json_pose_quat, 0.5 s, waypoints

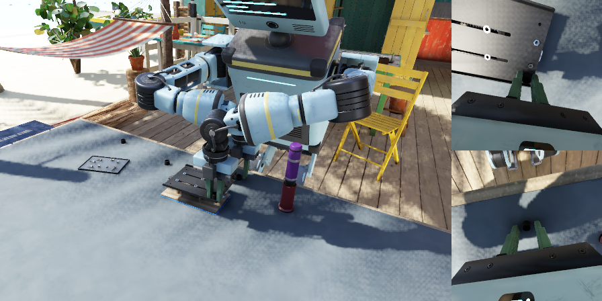R 324 -23 25, 0 0 -100, -5 100 0, 32. L 520 -7 65, 0 0 -100, -4 100 0, 18. Base. Camera 1109 324 566, -78 -40 -47, -47 88 4
{"right": {"position": [0.324, -0.023, 0.025], "rotation": [0.002, -0.027, 1.000, 0.001], "gripper": 0.032}, "left": {"position": [0.520, -0.007, 0.065], "rotation": [0.001, 0.022, -1.000, -0.002], "gripper": 0.018}, "base": [0.000, 0.000, 0.000]}

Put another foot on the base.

{"right": {"position": [0.325, -0.024, 0.012]}, "left": {"rotation": [0.001, 0.022, -1.000, -0.003], "gripper": 0.009}}
